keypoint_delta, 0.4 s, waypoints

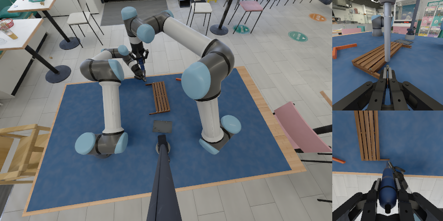R -182 567 667, 0 100 0, -98 0 -18, 30. L -198 782 687, 63 21 -75, -76 0 -65, 2. Camera 843, 0 90 43, 100 0 0

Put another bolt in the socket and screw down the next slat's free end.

R499507501469501495528501505 L500499500504501503497501497
